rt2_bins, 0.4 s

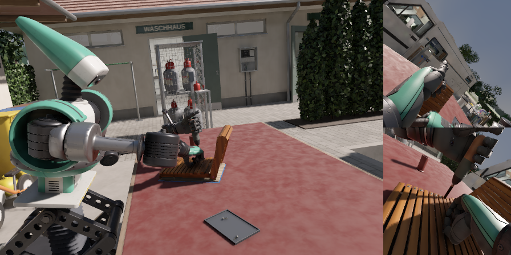R 492 208 34, 16 28 -95, 70 64 31, 0, tips 18 38 105, 18 58 109, 6 43 74, -10 40 66, -22 39 59. L 502 234 223, 5 -100 8, -97 -7 -24, 0, tips 54 -100 78, 22 -50 88, 5 -46 87, -11 -45 87, -30 -54 88. Base. Camera 361 -936 481, 11 97 -22, 99 -14 -9

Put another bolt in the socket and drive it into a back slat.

0 128 128 128 128 128 128 253 128 128 128 128 128 128 128 128 128 128 128 128 128 128 128 126 130 128 126 125 128 254 128 128 128 128 129 128 128 128 128 128 128 128 129 129 128 128 128 128
